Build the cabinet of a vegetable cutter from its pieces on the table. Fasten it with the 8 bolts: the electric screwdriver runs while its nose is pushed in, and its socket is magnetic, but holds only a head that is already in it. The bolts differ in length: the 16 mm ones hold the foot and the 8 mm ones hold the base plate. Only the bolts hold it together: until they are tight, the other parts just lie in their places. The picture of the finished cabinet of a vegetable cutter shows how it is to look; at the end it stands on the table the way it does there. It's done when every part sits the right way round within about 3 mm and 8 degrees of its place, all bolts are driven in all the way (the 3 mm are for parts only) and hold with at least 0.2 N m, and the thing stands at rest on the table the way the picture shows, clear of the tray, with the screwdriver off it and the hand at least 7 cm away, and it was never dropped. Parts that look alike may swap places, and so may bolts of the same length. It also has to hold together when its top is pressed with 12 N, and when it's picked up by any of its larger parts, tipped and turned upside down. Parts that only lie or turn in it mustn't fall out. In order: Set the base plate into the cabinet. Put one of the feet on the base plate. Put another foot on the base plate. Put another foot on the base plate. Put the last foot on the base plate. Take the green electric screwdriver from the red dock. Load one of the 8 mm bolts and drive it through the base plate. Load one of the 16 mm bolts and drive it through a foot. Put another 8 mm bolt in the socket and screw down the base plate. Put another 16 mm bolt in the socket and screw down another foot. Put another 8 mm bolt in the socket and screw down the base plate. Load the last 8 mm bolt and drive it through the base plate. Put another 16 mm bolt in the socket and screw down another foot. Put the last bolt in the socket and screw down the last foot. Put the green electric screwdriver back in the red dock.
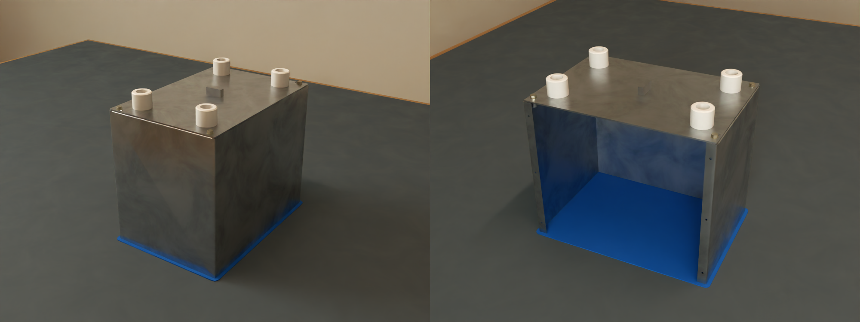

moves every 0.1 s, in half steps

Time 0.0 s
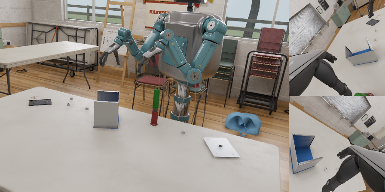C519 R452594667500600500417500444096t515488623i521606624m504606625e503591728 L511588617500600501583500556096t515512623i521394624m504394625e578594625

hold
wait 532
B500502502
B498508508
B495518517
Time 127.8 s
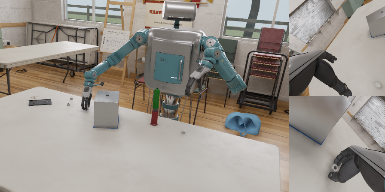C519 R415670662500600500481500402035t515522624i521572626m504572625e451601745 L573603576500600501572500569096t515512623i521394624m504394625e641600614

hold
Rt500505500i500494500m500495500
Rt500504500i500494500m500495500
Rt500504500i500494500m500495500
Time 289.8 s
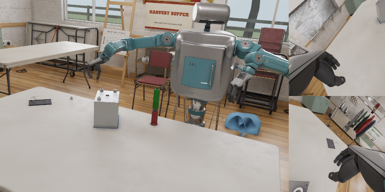C519 R424615659497600498408498540034t515522625i521571625m504571625e476568718 L616603556500600501571499570036t515479625i521427626m504428626e705569588

B501441500
B501438501
B500435501
B500433501
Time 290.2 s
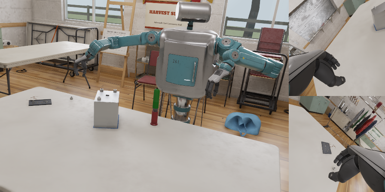C519 R399615670497600498408498539034t515522625i521571625m504571625e451568730 L591603568500600501571499570036t515479625i521427626m504428626e681569600

B501431501
B501429501
B500428500
B500428500
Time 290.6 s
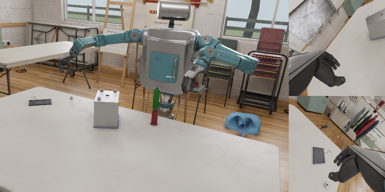C519 R370615684497600498408498539034t515522625i521571625m504571625e423568743 L562603581500600501571499571036t515479625i521427626m504428626e652569614

B501428501
B501427501
B500428501
B500429501
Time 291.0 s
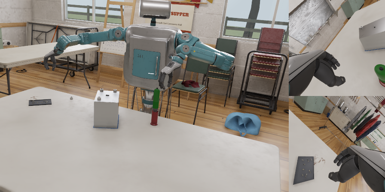C519 R341615697497600498408498539034t515522625i521571625m504571625e393568756 L533603595500600501571499571036t515479625i521427626m504428626e623569628

B501430501
B501431501
B500433500
B500436500
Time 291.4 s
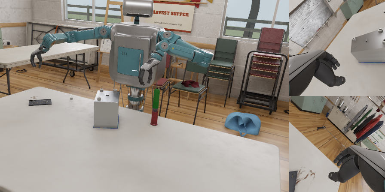C519 R313615710497600498408498539034t515522625i521571625m504571625e365568769 L506603608500600501571499571036t515479625i521427626m504428626e595569641

B501439501
B501442501
B500445501
B500449500
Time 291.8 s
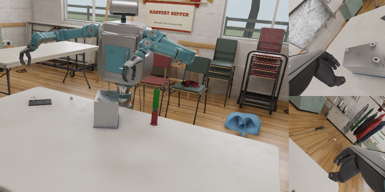C519 R293615718497600498408498539034t515522625i521571625m504571625e341568780 L485603617500600501570499571036t515479625i521427626m504428626e572569652

B500453500
B500457500
B501461501
B501465501
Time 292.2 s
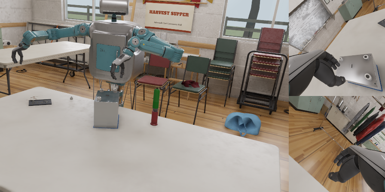C519 R273615727497600497408498538034t515522625i521571625m504571625e323568788 L466603626500600501570499571036t515479625i521427626m504428626e554569661

B500470500
B500476500
B500481500
B500486500
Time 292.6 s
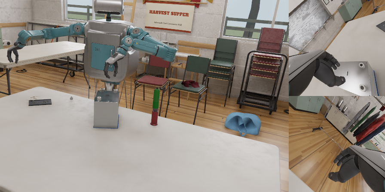C519 R264615732497600497408498538034t515522625i521571625m504571625e313568792 L457603631500600501570499571036t515479625i521427626m504428626e544569665

B500491500
hold
hold
hold
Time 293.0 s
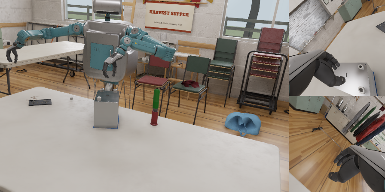C519 R263615732497600498408498538034t515522625i521571625m504571625e311568793 L456603631500600501570499571036t515479625i521427626m504428626e542569666

hold
hold
hold
hold
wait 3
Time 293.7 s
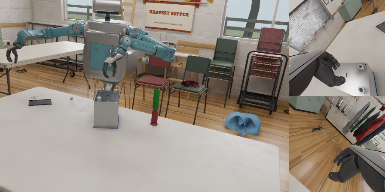C519 R263615732497600498408498538034t515522625i521571625m504571625e311568793 L456603631500600501570499571036t515479625i521427626m504428626e542569666

hold
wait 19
L491504507500502500500
L474516523500508500500
L456528541500516500500
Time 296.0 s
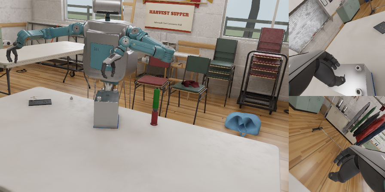C519 R263615732497600498408498538034t515522625i521571625m504571625e311568793 L452605635500600501573499568036t515479625i521427626m504428626e540571666

L443536553500520500500
L436542561500522500500
L435542564500524500500
L434542562500524500500
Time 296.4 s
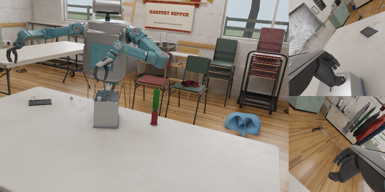C519 R263615732497600498408498538034t515522625i521571625m504571625e311568793 L439614647500600501583499555036t515479625i521427626m504428626e531580662

L434542562500524500500
L435540564500524500500
L434540562500522500500
L434542560500522502500
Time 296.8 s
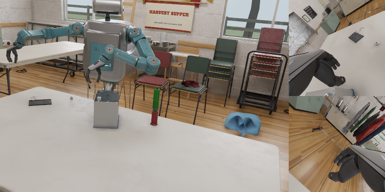C519 R263615732497600498408498538034t515522625i521571625m504571625e311568793 L425623660501600501592499540036t515479625i521427626m504428626e518590660

L434542562500524502500
L435542564500524500500
L434542562500524500500e434532505
L434542562500522500500
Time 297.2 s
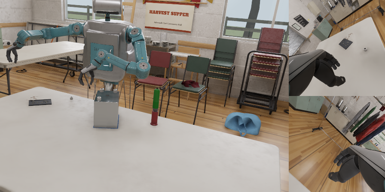C519 R263615732497600498408498538034t515522625i521571625m504571625e311568793 L411632674501600501597499523036t515479625i521427626m504428626e504599662

L434540562500522502500
L434540562500524502500
L434540562500524500500
L434542562500524500500
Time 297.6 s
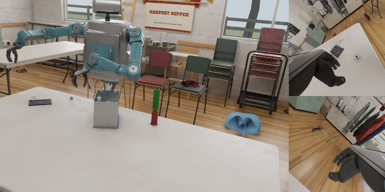C519 R263615732497600498408498538034t515522625i521571625m504571625e311568793 L399639685501600501600499509036t515479625i521427626m504428626e490605665

L434542562500524502500
L434540560500522502500
L434540560500522502500
L440538557500522502500
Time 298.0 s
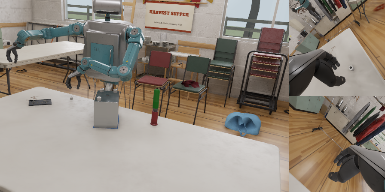C519 R263615732497600498408498538034t515522625i521571625m504571625e311568793 L384648698501600501600499492036t515479625i521427626m504428626e475608671

L449530548500518500500e446500520
L465520532500512500500
L483508514
L496502504
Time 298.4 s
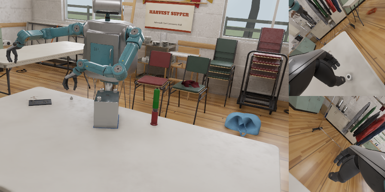C519 R263615732497600498408498538034t515522625i521571625m504571625e311568793 L377653706501600501598499482036t515479625i521427626m504428626e467608675

hold
hold
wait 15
L500506500
L502526498
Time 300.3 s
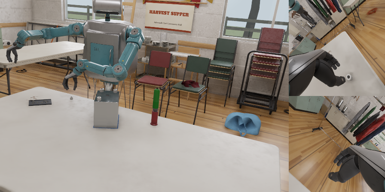C519 R263615732497600498408498538034t515522625i521571625m504571625e311568793 L377653706501600501598500482036t515479625i521427626m504428626e467609675

L504544498
L504550498
L502548500
L502540500
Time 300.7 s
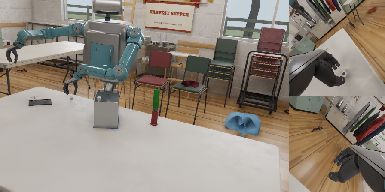C519 R263615732497600498408498538034t515522625i521571625m504571625e311568793 L377663705501600501598499482036t515479625i521427626m504428626e468611677

L500532500
L500530500
L500524502
L500512502
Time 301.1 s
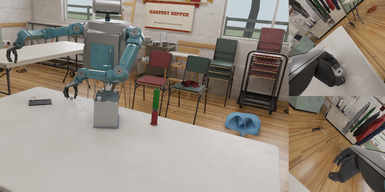C519 R263615732497600498408498538034t515522625i521571625m504571625e311568793 L377670706501600501598500482036t515479625i521427626m504428626e469613679

L500504500
hold
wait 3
Lt500495500i500504500m500504500
Lt500494500i500506500m500506500
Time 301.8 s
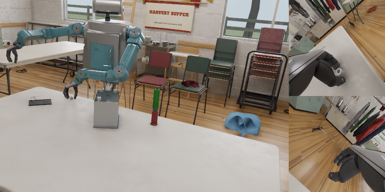C519 R263615732497600498408498538034t515522625i521571625m504571625e311568793 L377670706500600501598500482034t515478625i521428626m504429626e469613680

Lt500494500i500506500
Lt500495500i500506500m500506500
Lt500495500i500506500m500506500
Lt500495500i500506500m500506500
